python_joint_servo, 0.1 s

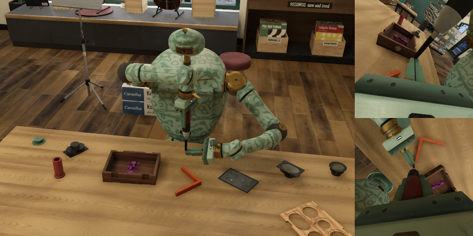R joints 135 2 -91 76 -104 118 -35, 511 48 248, 0 1 -100, 94 -33 0, 31. L joints 62 47 -53 105 -68 62 -67, 508 62 96, -8 -97 -22, -94 0 33, 1. Torso joints 155. Base. Camera 1918 236 1089, -86 -14 -50, -16 99 1
right.servo_j([2.361, 0.032, -1.588, 1.322, -1.809, 2.062, -0.616])
right.gripper.move(0.031)
left.servo_j([1.090, 0.812, -0.917, 1.826, -1.179, 1.075, -1.166])
left.gripper.move(0.001)
torso.move(0.155)
base.move(0.000, 0.000, 0.000)

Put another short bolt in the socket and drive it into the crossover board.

right.servo_j([2.357, 0.030, -1.581, 1.321, -1.818, 2.069, -0.477])
right.gripper.move(0.025)
left.servo_j([1.074, 0.817, -0.901, 1.846, -1.206, 1.045, -1.255])
left.gripper.move(0.000)
